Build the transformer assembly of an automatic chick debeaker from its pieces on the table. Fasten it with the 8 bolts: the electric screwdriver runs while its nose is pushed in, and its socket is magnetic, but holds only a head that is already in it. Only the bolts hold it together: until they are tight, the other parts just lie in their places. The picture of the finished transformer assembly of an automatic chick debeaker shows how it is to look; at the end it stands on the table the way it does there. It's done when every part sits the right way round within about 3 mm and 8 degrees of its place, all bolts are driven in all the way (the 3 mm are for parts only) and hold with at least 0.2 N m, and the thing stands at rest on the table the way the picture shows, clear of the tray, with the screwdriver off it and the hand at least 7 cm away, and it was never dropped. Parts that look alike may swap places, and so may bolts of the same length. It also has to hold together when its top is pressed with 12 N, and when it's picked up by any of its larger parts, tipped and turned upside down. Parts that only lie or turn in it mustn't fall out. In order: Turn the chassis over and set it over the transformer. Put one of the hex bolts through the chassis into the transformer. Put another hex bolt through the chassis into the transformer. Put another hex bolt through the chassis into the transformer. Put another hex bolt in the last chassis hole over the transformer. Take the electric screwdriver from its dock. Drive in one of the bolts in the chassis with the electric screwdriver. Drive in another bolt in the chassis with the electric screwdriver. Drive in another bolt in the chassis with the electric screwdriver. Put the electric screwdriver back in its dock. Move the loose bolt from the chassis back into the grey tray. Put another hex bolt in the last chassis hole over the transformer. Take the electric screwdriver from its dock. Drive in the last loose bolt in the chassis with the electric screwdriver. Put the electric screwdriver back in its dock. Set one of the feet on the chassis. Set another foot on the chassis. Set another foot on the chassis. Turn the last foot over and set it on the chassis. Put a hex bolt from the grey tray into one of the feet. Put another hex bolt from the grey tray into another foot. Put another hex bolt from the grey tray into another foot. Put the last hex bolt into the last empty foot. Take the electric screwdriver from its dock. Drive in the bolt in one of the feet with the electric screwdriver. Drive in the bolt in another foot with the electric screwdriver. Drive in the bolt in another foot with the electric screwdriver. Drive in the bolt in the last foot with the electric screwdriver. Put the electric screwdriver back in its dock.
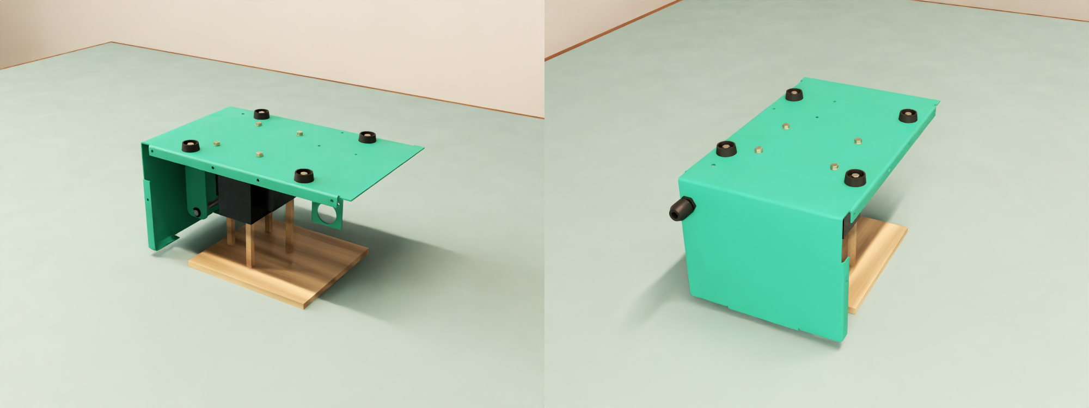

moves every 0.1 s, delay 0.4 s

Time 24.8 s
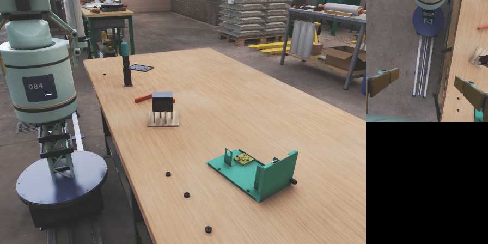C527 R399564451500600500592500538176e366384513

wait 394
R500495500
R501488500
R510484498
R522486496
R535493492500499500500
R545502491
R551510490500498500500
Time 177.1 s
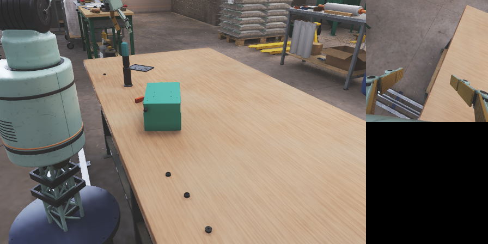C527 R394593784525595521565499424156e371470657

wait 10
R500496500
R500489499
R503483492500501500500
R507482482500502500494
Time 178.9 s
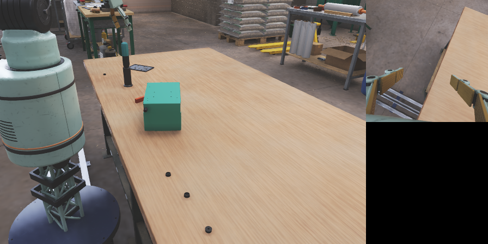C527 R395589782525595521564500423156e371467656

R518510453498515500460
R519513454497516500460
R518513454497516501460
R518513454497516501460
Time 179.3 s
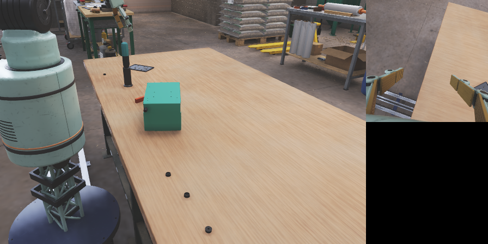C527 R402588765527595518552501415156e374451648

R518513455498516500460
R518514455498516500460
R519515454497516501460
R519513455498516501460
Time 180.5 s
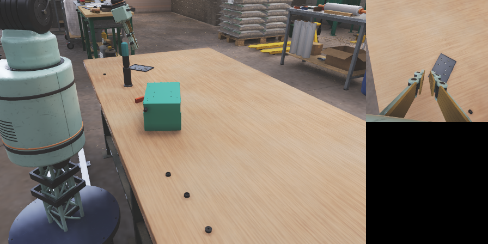C527 R425604708530595498489501401018e387433636

R513525466498509500500
R509524477499506500500
R505521487499503500500
R502517495
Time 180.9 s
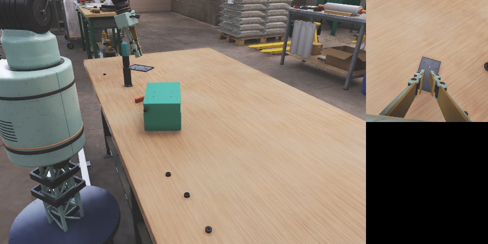C527 R433612689528596491467501406018e394432634

R500511499
hold
R500500500
hold
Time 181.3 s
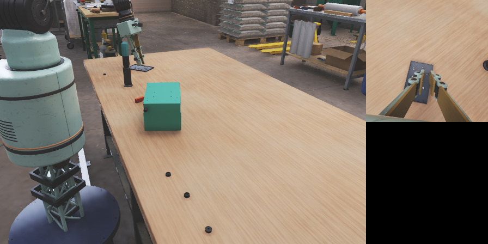C527 R436622680527596488460500408018e400437636

hold
hold
hold
hold
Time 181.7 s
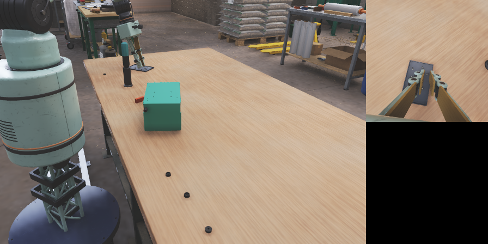C527 R436623681527596488460500408018e400438637

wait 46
R500500500500500500540
R500498500500500500540
R500497500500500500540
R500498500500500500540
R500500500500500500540
R500500500500500500531
hold
hold
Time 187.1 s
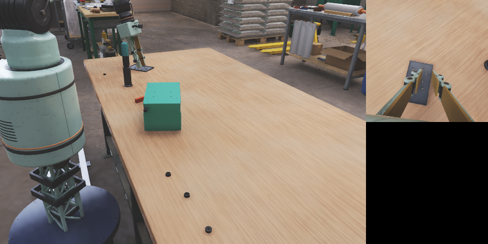C527 R436623681527596488460500408042e400438636

hold
hold
hold
hold
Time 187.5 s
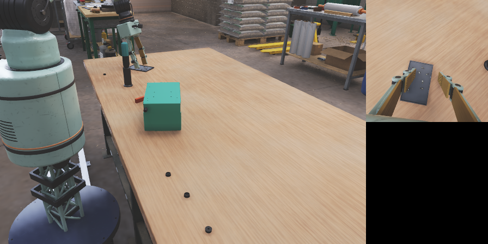C527 R436623681527596488460500408080e400438636

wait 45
R500499500
R500493501
R500489502500500500478
R499491503
R499497504500500500460
R499501505500500500460
R499501504500500500460
R498503505500499500467
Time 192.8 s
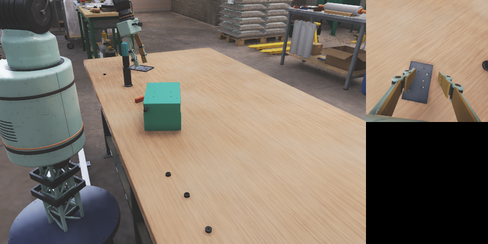C527 R436619681527596488460500408080e399436635

R498505505
R499510504
R500512502
hold
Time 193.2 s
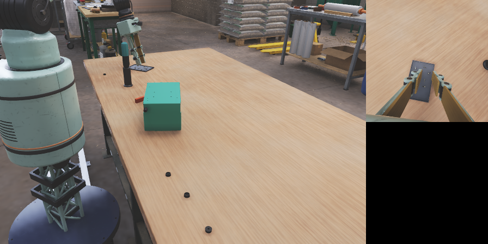C527 R435620683527596488460500408021e399437636

hold
hold
hold
hold
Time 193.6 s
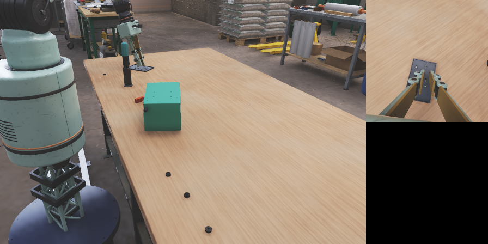C527 R435624684527596488461500408017e399439638

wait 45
R500501500500500500496
R500502500500499500500
R500503500500499500493
R500503500501499499500
R500504500501499499500
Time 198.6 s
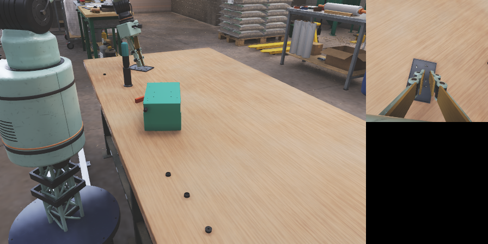C527 R435623684527596489461500408017e399439638

R500505500
R500505500
R500504500
R500503500
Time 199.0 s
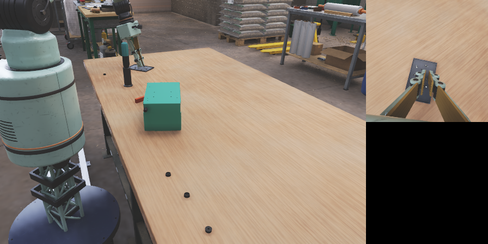C527 R435624684527596489462501408010e399440638

R500503500
R500502500
R500502500
R500502500
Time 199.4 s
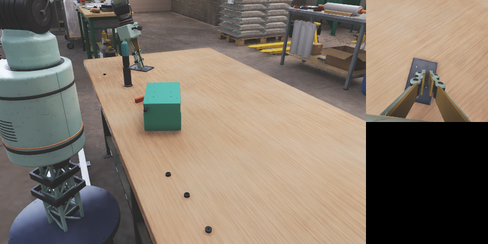C527 R435626684528595490462501407010e399441639

R500503500
R500500500
hold
hold
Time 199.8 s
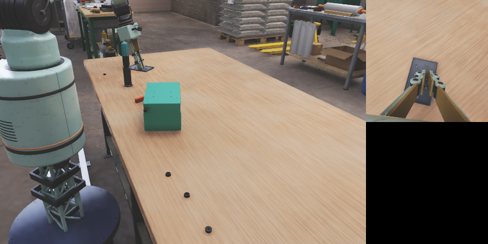C527 R435627684528595490462501407010e399442639

hold
hold
hold
hold
hold
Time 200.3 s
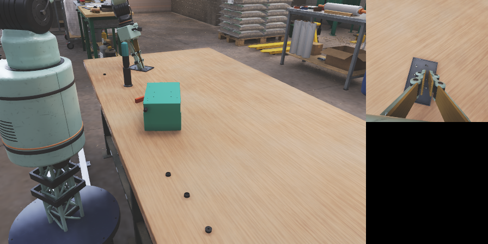C527 R435627684528595490462501407010e399442639

hold
hold
hold
hold
hold
hold
hold
R500500500500500500497
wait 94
R500497500
R500491499
R501483494500501500500
R504477483499503500500
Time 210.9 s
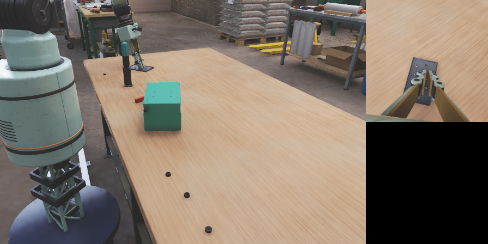C527 R435627684528595490462501407006e399442639

R507475471498506500500
R510477459496510500500
R512482452494514499500
R512487451492517499500
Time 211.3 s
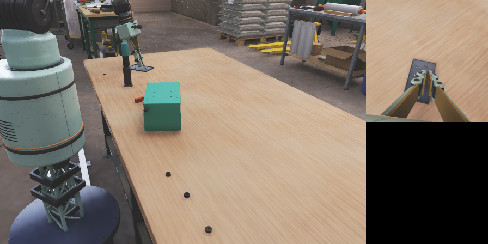C527 R435623683528595490462501408006e399439638

R511489453491519499500
R511492454490519499500
R510493455490519499500
R510493456489519499500
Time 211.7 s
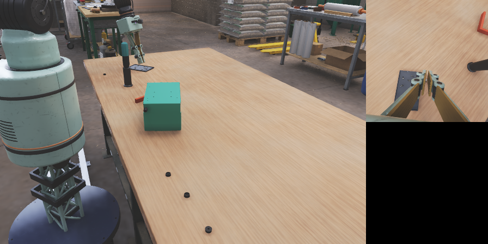C527 R440614666527595482448498415006e402429630

R510493457489519499500
R510494458490519499500
R510495458490519500500
R509494458490519500500
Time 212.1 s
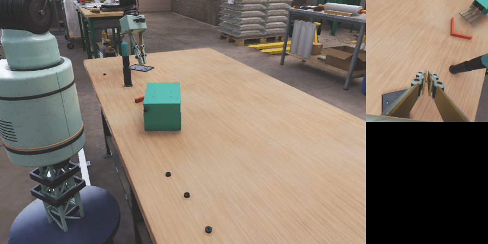C527 R444610645520591463425490434006e410427625

R509494460490518500500
R509494461490518500500
R509495461490518501500
R509495462490519501500
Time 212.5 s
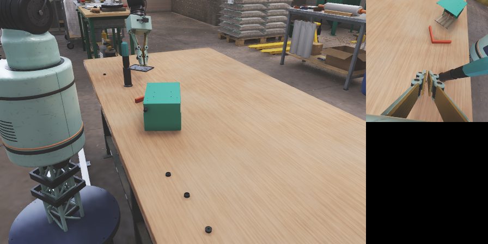C527 R448607627508586449411484458006e420428622

R509494463490519501500
R509494464490518501500
R508495464491518501500
R507495464491518502500
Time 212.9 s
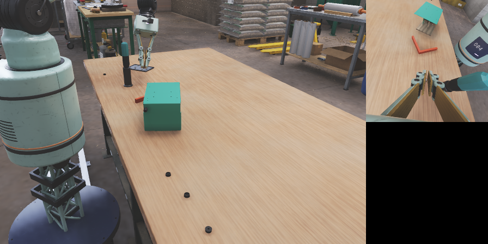C527 R451605613495580440404480481006e429430620

R508495465491518502500
R508494466490518503500
R507494466491518503500
R507495467491518503500
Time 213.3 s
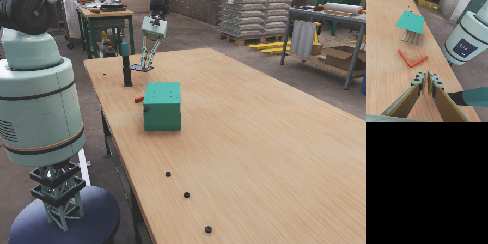C527 R455602598478573435403478509006e442433614

R507495467491517503500
R508495468491517504500
R507495468492518505500
R507495468492518505500
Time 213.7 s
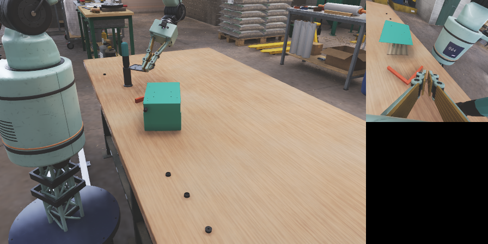C527 R458599582456563436411478540006e462438602

R507495469492517505500
R507495469492517505500
R506495469492517505500
R507495469493517506500
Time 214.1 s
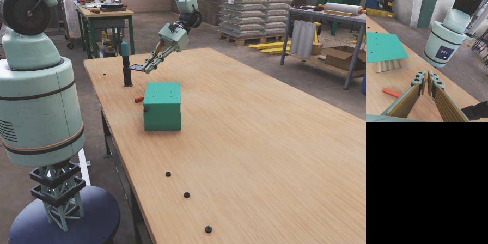C527 R461597569437553444426479564006e478443589

R507495471493517506500
R507496470493517507500
R506495470494518507500
R507495470494518508500
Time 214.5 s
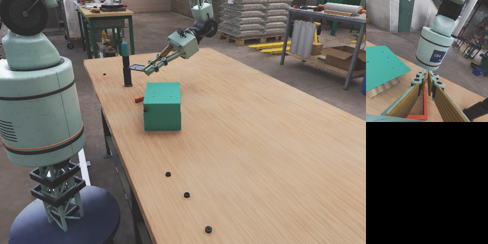C527 R464595557421543457446482582006e492449572

R507495470494517508500
R507496470495517508500
R506495470495517508500
R507495469496517509500
